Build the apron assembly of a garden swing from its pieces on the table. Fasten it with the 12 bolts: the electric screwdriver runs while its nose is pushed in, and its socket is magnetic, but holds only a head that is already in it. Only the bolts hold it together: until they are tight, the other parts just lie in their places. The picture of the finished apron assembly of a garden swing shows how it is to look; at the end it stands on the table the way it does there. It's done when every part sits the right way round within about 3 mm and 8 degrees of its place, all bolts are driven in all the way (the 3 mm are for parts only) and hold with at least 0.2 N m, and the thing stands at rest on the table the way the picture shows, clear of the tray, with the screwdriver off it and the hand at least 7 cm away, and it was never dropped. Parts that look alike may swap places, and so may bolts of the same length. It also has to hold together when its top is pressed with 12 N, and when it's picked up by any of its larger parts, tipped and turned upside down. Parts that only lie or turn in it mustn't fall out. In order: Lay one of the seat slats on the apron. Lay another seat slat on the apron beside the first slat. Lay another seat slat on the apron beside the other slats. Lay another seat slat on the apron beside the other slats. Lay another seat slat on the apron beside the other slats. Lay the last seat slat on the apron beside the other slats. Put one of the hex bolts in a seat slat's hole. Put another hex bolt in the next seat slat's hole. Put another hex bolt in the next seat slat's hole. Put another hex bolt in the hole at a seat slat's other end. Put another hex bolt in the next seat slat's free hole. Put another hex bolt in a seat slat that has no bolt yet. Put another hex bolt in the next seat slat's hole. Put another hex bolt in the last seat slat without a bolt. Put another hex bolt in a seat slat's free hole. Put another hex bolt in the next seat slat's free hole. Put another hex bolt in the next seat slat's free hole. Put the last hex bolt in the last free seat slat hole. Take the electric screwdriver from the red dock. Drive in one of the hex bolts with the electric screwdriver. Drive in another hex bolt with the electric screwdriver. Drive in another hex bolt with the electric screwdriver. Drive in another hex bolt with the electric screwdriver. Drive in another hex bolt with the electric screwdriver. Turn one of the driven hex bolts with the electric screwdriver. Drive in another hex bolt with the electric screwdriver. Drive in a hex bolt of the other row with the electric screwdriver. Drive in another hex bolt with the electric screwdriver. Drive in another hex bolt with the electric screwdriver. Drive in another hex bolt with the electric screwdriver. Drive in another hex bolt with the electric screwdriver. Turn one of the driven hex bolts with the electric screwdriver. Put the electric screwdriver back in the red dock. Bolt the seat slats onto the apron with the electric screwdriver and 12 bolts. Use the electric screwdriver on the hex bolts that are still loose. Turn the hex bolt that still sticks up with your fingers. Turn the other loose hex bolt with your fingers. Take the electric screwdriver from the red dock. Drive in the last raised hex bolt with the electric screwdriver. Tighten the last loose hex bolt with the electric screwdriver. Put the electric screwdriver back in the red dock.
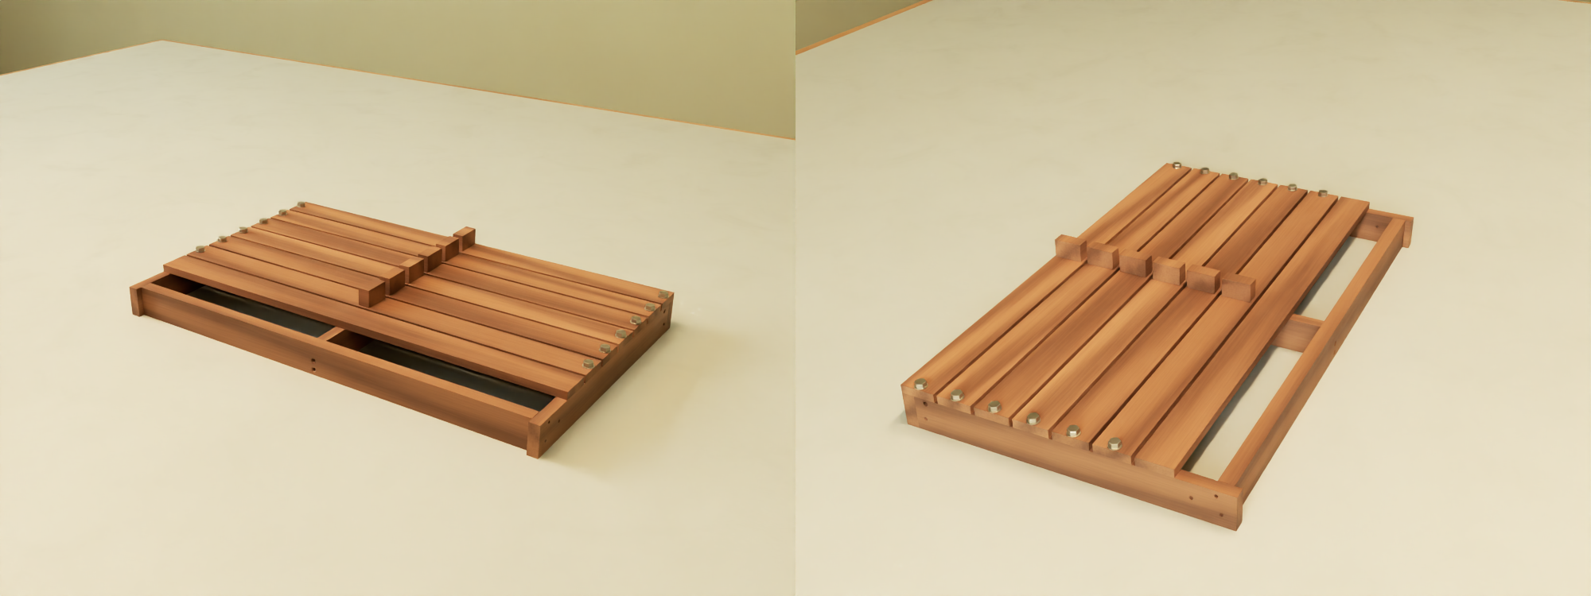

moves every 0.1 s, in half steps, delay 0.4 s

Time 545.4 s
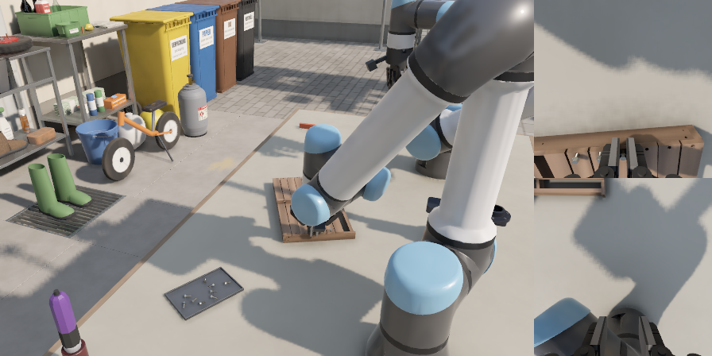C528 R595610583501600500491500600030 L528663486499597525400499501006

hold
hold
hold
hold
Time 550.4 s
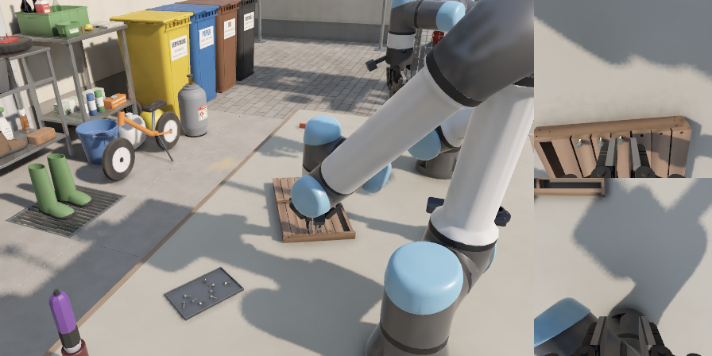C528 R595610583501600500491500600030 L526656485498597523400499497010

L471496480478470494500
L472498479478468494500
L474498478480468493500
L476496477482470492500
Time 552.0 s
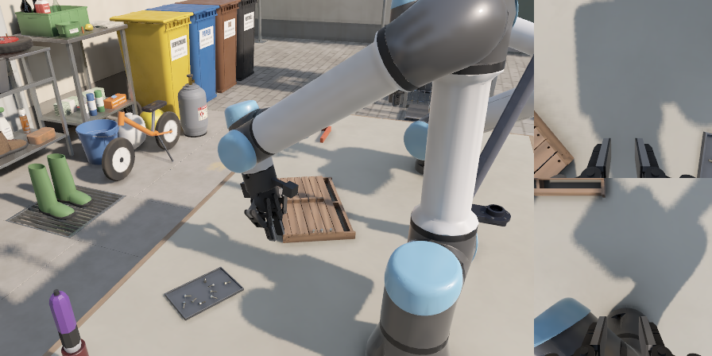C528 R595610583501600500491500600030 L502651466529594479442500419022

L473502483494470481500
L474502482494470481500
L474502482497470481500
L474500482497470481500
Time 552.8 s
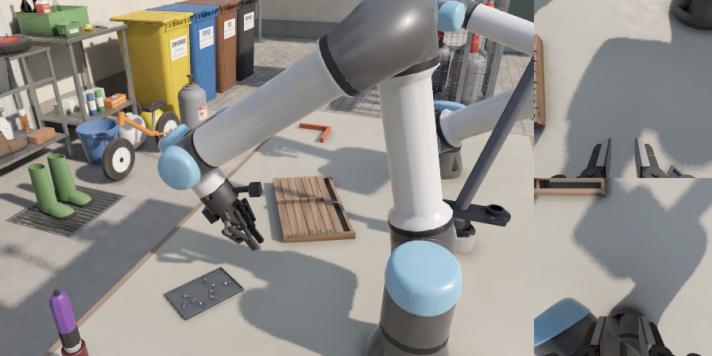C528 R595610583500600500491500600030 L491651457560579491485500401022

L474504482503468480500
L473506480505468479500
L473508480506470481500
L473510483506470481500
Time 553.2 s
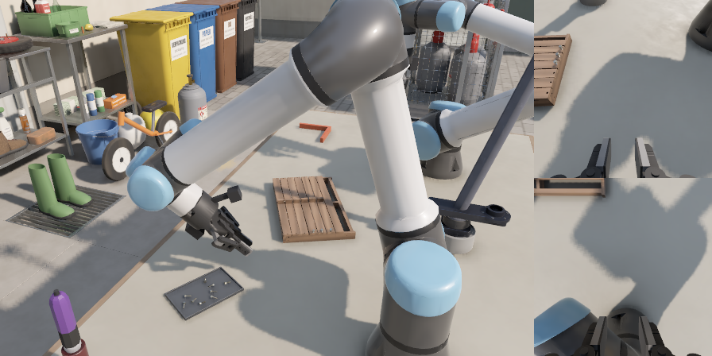C528 R595610583500600500491500600030 L485652454572570506509500400022

L473518485508470482500
L473528483508468482500
L478536485506476485500
L488544491505488493500
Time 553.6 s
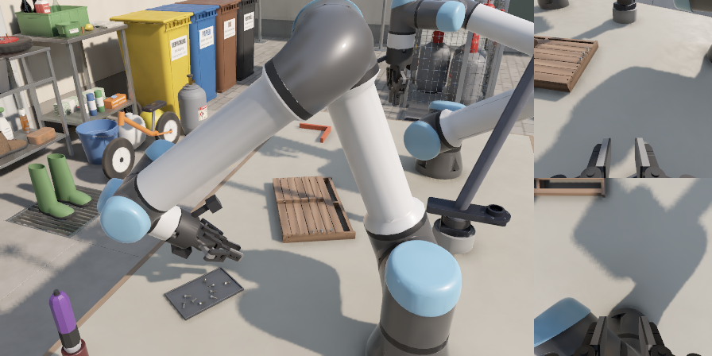C528 R595610583500600500491501600030 L479653450577558526532500405022

L496538497
L500520500500498500500
hold
hold
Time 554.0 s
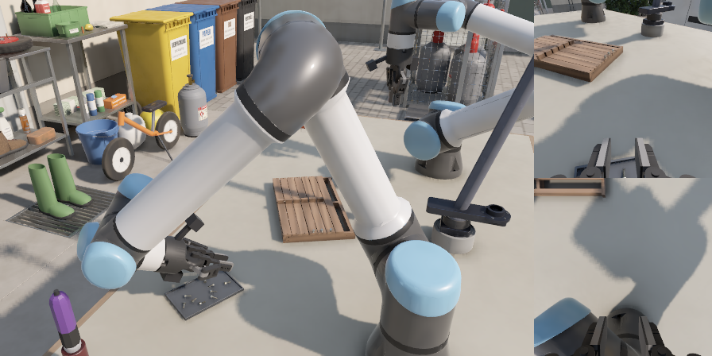C528 R595610583500600500492501600030 L474659446577547543549500413022

hold
L500500500
hold
hold
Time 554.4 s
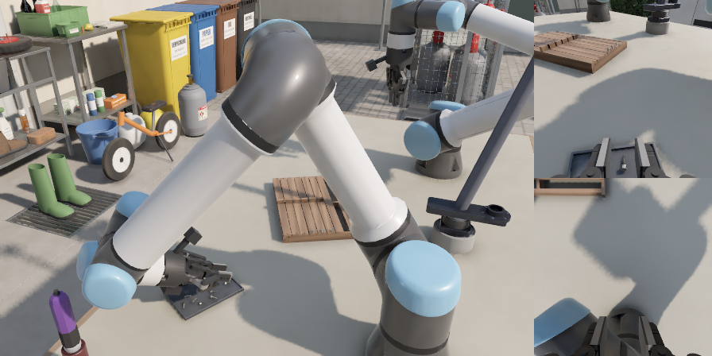C528 R595610583501600500491500600030 L474663446576547545551500414022

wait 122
L500502500500500500488
L499508498
L499514498
L499516498500498500500
L499516498
L499512498
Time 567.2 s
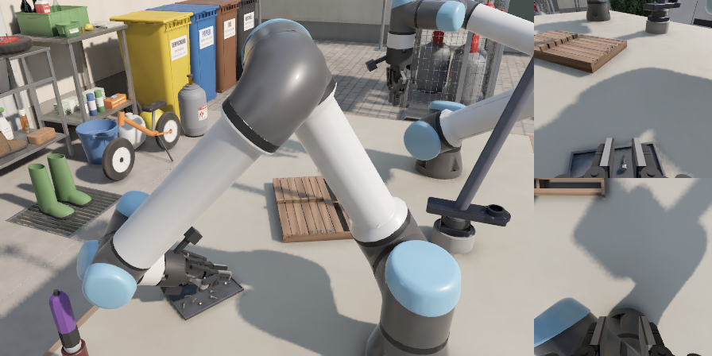C528 R595610583501600500491500600030 L474664446576547545551500414011

L499506498
L500502500
L500502500
hold
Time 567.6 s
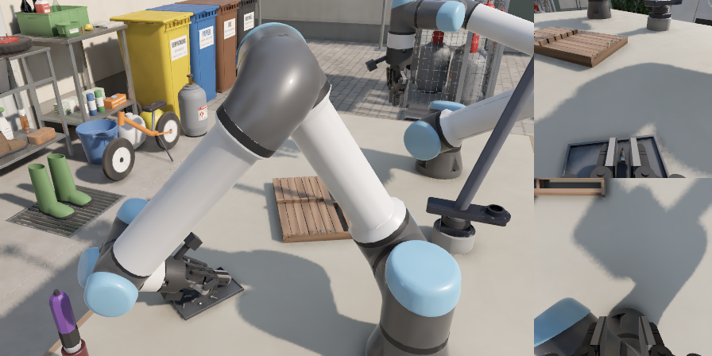C528 R595610583501600500491500600030 L474667446576546545551500414010

hold
hold
hold
hold
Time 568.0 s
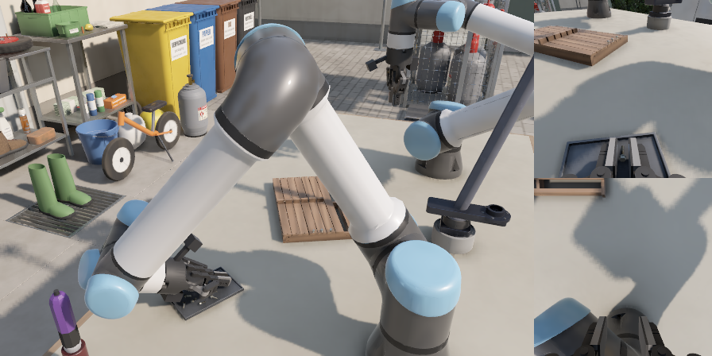C528 R595610583501600500491500600030 L474668446576547545551500414010

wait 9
L500502500
L500504500
L500504500
hold
L500504500
L500502500500500500495
L500502500500500500495
hold
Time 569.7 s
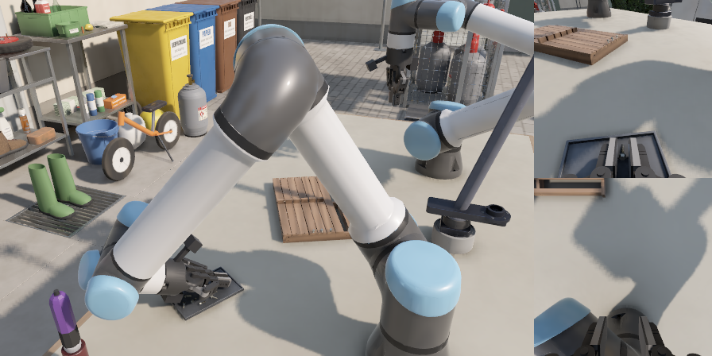C528 R595610583501600500491500600030 L474668446576547545551500414010

hold
L500504500
hold
L500502500
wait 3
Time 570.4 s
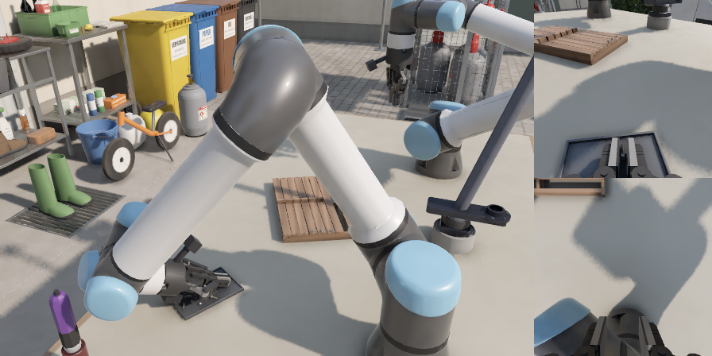C528 R595610583501600500491500600030 L474668446576546546551500414006

hold
hold
L500504500
hold
L500502500
hold
hold
hold
hold
hold
L500504500
hold
L500502500
hold
hold
hold
hold
hold
hold
hold
hold
L500504500
hold
L500502500
hold
hold
hold
hold
hold
hold
hold
hold
L500504500
hold
L500502500
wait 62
L501490502
L502468504
L511448519497498504500
L522446545495494507500
L531454565492488514500
L532468576487482518500
L534478579485478522500
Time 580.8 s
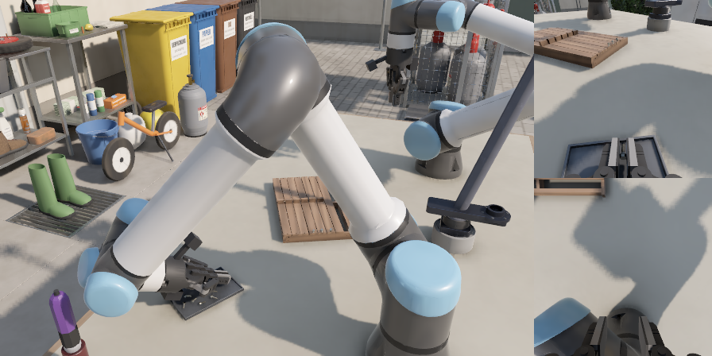C528 R595610583501600500491500600030 L474664446576547546552500414006

L537486580483476523500
L540488581482474521500
L541488583480474522500
L540486585480476522500
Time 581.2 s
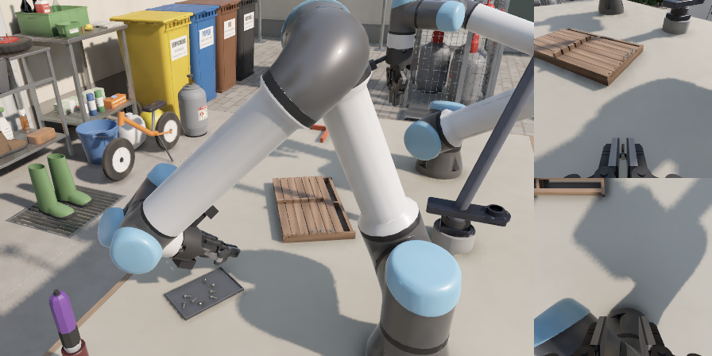C528 R595610583501600500491500600030 L481655461565558548560499420006

L539488584479476520500
L540488585478474519500
L536488583478476519500
L535488581478476519500
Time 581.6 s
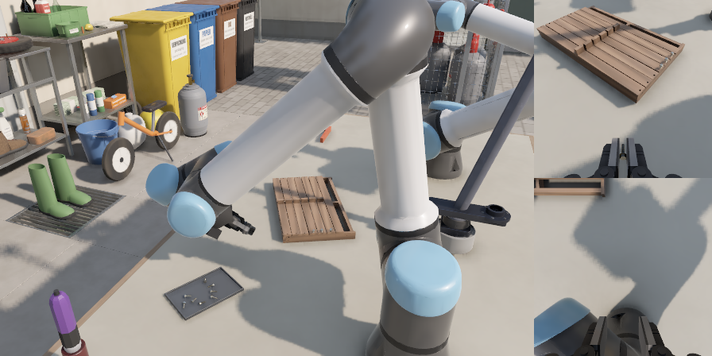C528 R595610583501600500491500600030 L489652479546574548573499431006

L537492580477476517500
L536494578476476515500
L537496576475476513500
L539494579474476512500
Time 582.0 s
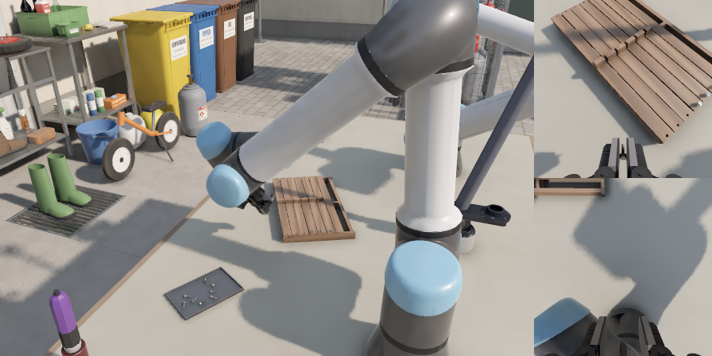C528 R595610583501600500491500600030 L498650497528587540583499445006

L538494582474476512500
L539494584474476512500
L539498579474478510500
L538498577473478508500
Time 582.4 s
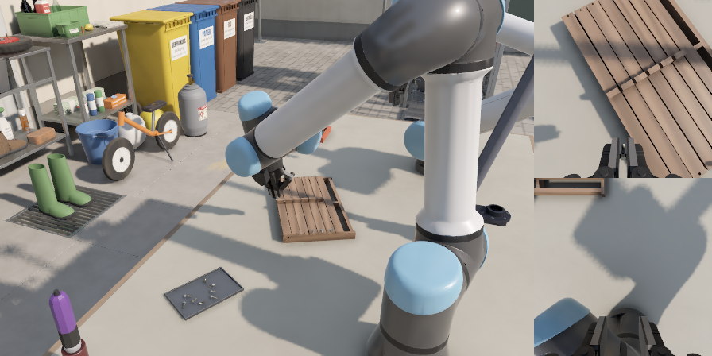C528 R595610583501600500491500600030 L506649514512596526592499460006

L541496578473476505500
L541496580472478504500
L543500583472478504500
L543506583473478501500
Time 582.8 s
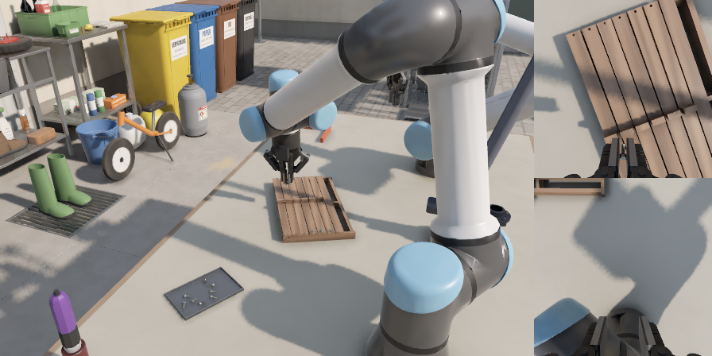C528 R595610583501600500491500600030 L514648531502600507597500477006

L541510587473478501500
L536518583477480499500
L537528576483486498500
L529538557490492499500
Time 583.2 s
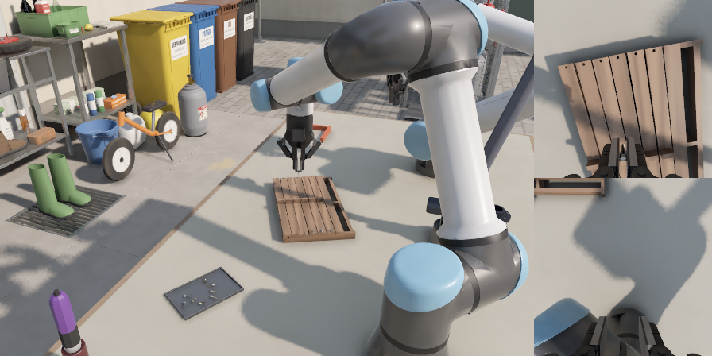C528 R595610583501600500491500600030 L523647549499599486600500495006

L516546530
L504538507
L500518500
hold
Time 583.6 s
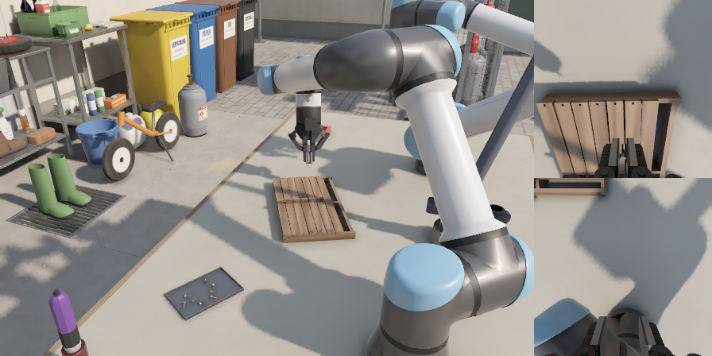C528 R595610583501600500491500600030 L532652566502596471600500507006

hold
L500500500500500500500
hold
L500500500
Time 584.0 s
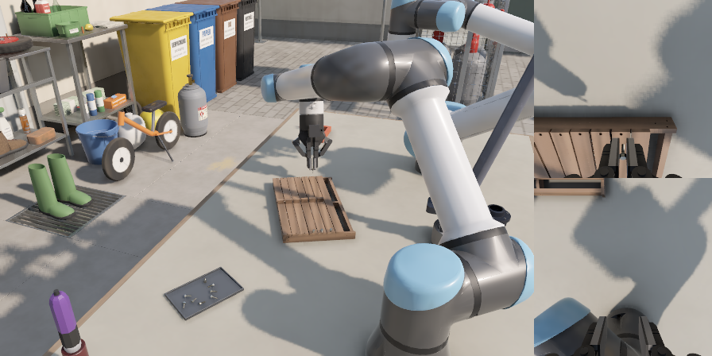C528 R595610583501600500492500600030 L533658568502595470600500508006

hold
hold
hold
hold
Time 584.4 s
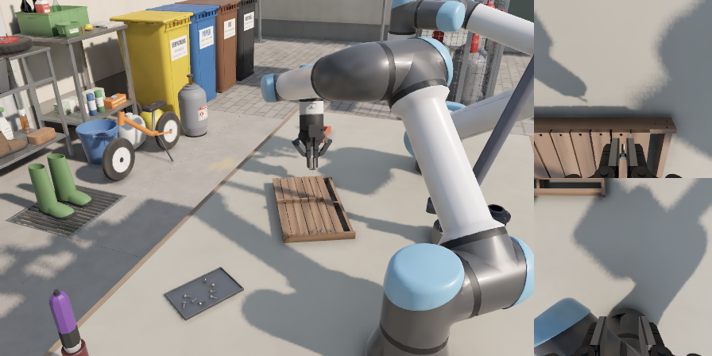C528 R595610583501600500491500600030 L533658568502595470600500508006

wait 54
L499504498
L497510499
L497512499
L497510499
L499508498
L499506498
L500504500
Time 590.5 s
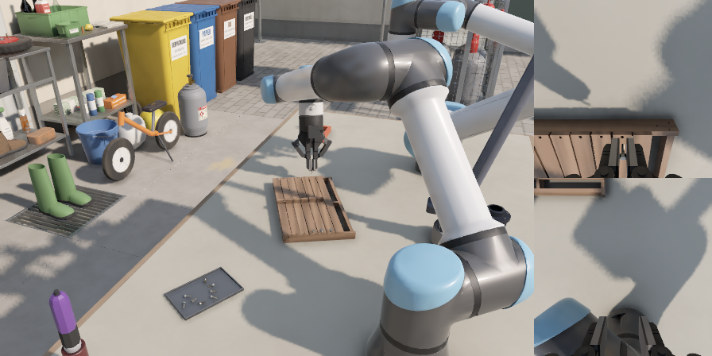C528 R595610583501600500491500600030 L533660568502595470600500508006

hold
hold
hold
hold
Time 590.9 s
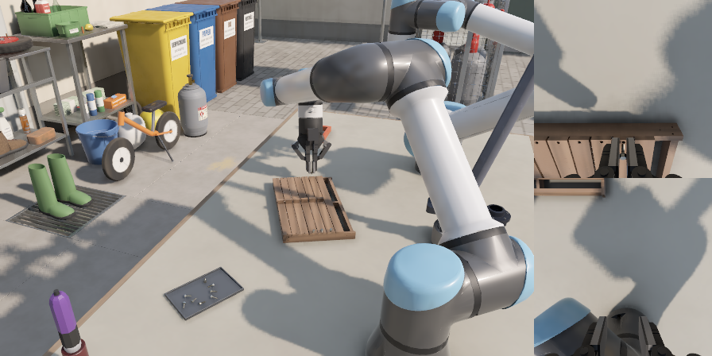C528 R595610583501600500491500600030 L532661568502595470600500508006

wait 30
L500506500
L500510500
L500508500
L500504500
L500506500
L500506500
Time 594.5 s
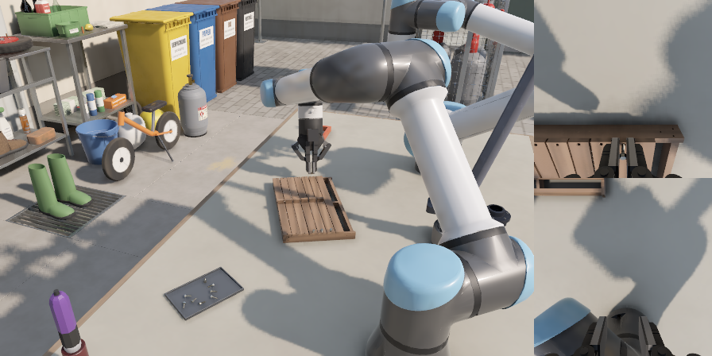C528 R595610583501600500491500600030 L532662568502595470600500508006

hold
hold
hold
hold
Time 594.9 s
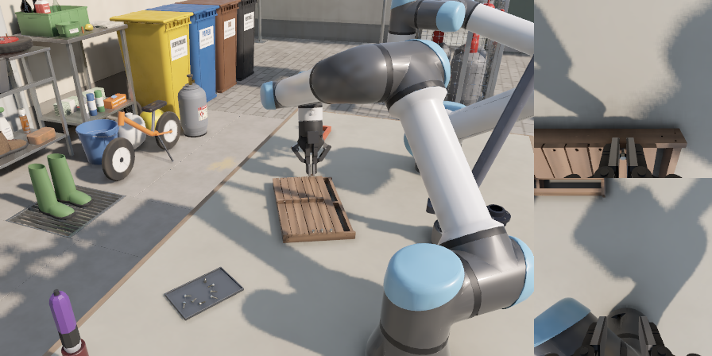C528 R595610583501600500491500600030 L532663568502595470600500508006

hold
hold
hold
hold
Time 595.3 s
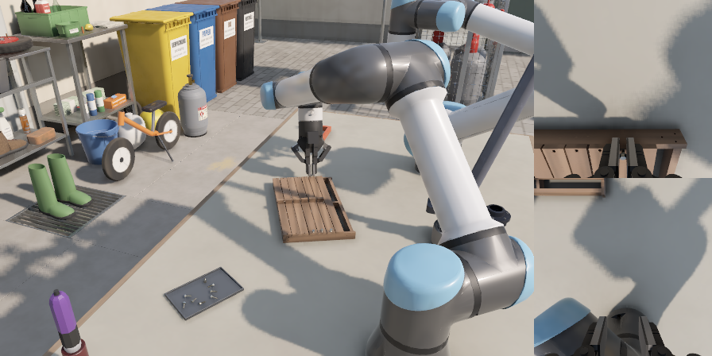C528 R595610583501600500491500600030 L532663568502595470600500508006

hold
hold
hold
hold
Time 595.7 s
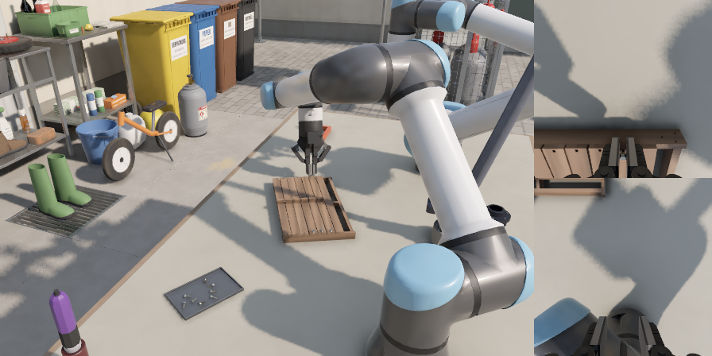C528 R595610583501600500491500600030 L532663568502595470600500508006

hold
hold
hold
hold
L500500500500500500505
L500500500500500500504
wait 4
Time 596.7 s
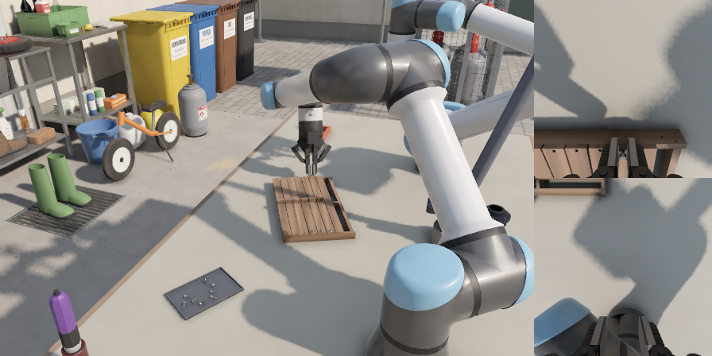C528 R595610583501600500491500600030 L532663568502595470600500508010

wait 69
L499498498
L499478498
L494456494
L481450469504500500500
L466462439509500500512
L456470419517500502500
